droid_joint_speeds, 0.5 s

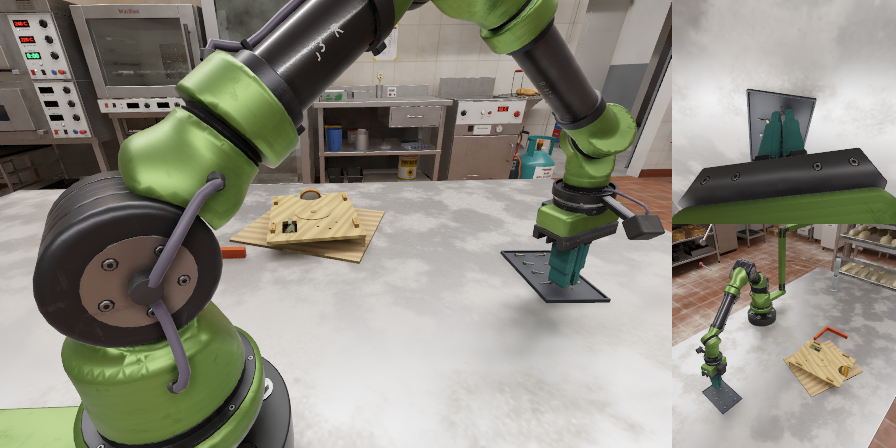R joints 55 47 -16 81 0 53 -102, 220 -487 30, 3 -13 -99, -25 96 -14, 6. Camera -174 -122 314, 90 -2 -43, -3 -100 -1

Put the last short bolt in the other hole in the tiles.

[-0.03, 0.04, -0.07, 0.01, 0.16, -0.02, -0.43, 0.94]
